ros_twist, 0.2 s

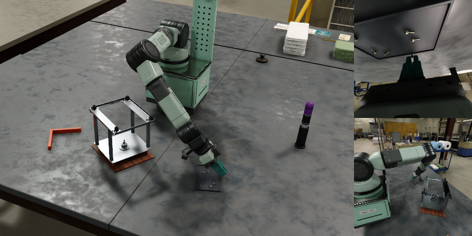R 410 368 28, -20 60 -78, -95 -31 0, 6. Camera 1627 649 1026, -79 -31 -53, -39 92 4

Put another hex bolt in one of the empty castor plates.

twist: {linear: {x: -0.006, y: -0.038, z: 0.056}, angular: {x: -0.10, y: 0.16, z: -0.24}}
gripper: {position: 0.006}
